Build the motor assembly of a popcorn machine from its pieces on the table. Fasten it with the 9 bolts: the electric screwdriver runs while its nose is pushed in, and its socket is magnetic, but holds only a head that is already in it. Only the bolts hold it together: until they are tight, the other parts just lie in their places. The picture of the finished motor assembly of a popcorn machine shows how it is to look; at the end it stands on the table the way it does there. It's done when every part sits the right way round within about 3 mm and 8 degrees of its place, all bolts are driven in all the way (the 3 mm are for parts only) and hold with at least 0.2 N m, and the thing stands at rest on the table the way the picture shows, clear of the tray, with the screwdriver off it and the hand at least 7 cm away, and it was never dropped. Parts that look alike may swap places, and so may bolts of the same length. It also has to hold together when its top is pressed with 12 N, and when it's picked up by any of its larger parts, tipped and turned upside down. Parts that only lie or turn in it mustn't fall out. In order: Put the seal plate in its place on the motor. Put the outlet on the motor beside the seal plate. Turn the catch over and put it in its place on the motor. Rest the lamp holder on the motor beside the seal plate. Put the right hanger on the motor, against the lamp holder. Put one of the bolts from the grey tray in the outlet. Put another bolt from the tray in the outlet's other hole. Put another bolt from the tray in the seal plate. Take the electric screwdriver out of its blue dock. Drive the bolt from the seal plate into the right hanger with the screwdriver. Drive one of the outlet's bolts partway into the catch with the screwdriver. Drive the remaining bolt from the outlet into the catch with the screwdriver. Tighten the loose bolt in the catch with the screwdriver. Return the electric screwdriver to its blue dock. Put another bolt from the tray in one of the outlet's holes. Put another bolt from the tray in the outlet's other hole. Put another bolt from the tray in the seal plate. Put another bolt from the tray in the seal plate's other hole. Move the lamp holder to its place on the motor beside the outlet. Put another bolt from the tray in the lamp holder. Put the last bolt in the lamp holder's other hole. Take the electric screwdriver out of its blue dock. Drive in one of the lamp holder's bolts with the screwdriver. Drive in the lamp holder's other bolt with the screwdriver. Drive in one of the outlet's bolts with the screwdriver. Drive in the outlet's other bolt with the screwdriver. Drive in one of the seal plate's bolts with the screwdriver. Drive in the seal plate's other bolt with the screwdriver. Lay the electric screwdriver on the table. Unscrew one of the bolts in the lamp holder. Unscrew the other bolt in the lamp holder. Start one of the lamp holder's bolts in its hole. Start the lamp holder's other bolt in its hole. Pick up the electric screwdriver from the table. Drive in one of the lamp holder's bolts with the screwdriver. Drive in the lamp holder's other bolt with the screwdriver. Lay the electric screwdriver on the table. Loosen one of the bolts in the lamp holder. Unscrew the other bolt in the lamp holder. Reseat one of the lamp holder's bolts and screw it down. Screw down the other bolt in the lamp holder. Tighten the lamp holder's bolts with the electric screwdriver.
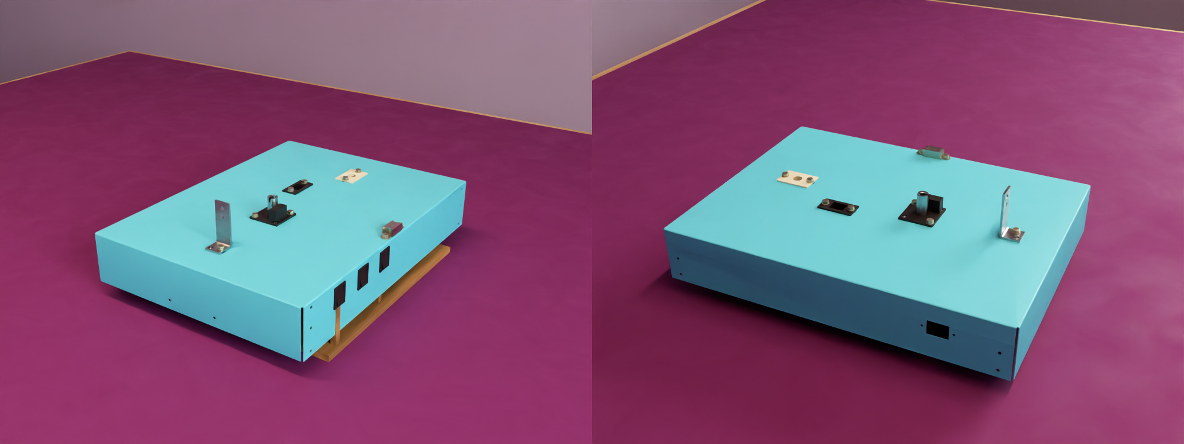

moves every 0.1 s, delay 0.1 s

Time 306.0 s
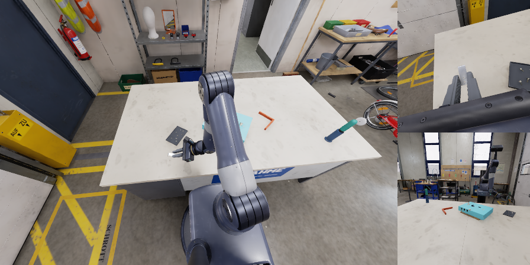C553 R473673344415552507499485599015e523559340 E494554

R545482526515509491500
R547484528515508490500
R549486529515507488500
R549489529515507486500
R548492529514506485500
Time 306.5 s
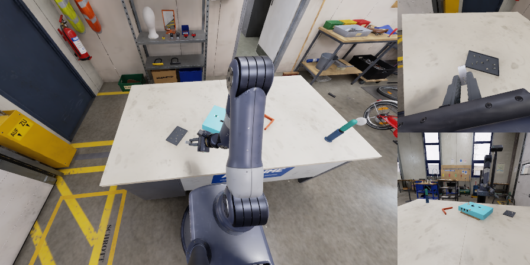C553 R495666359427560532507459591015e538547332 E494554

R548493528513505484500
R551495527513505483500
R553496525512504483500
R553496525511503482500
R552496527510502481500
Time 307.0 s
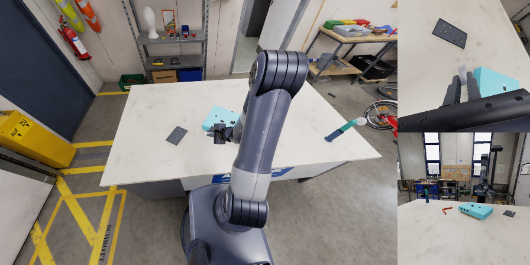C553 R526662375453568555497436576015e551540322 E494554

R549496527508501480500
R547496527507501480500
R547497526506501480500
R550498526504501480500
R553500526503500480500
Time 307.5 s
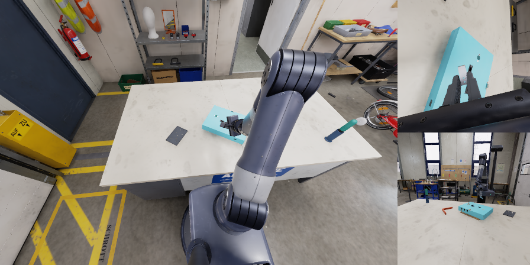C553 R549661389477573565475431568015e555539320 E494554

R554501525502499480500
R554501526501499481500
R552502527500499481500
R549502526499499481500
R549502526499499482500
